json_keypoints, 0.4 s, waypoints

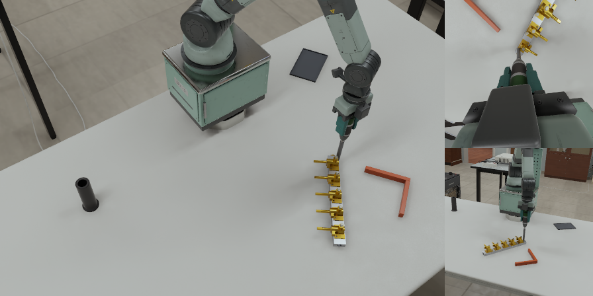R 396 163 177, 1 0 -100, 0 -100 0, 32. Camera 962 -648 1276, -50 35 -79, 57 82 0
{"arm": {"points": [395.4, 162.5, 297.4, 396.1, 189.1, 177.5, 396.1, 137.1, 177.2]}}

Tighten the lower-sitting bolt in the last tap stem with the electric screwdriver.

{"arm": {"points": [394.7, 162.6, 292.7, 394.4, 183.6, 172.7, 394.4, 141.7, 172.7]}}
